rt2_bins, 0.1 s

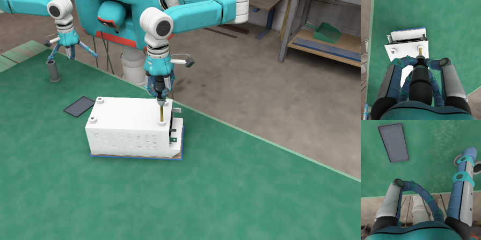R 320 -58 157, 0 1 -100, -82 -57 0, 0, tips 0 -5 111, 91 0 113, 0 5 110, -94 0 111. L 459 447 262, 1 2 -100, 42 91 2, 22, tips 0 17 122, 18 0 122, 0 -18 122, -17 0 122. Base. Camera 1129 886 848, -66 -36 -66, -48 87 0

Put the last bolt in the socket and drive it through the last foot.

0 128 128 128 128 128 128 255 128 128 128 128 128 128 128 128 128 128 128 128 128 128 128 128 128 128 241 128 128 128 128 128 128 128 128 128 128 128 128 128 128 128
